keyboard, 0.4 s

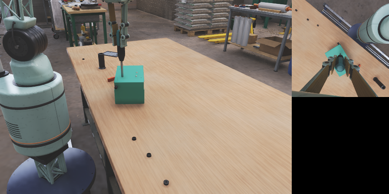R -114 244 999, 1 100 1, -80 0 60, 34. Base. Camera 538, 0 46 89, 100 0 0

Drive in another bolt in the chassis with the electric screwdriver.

> x13
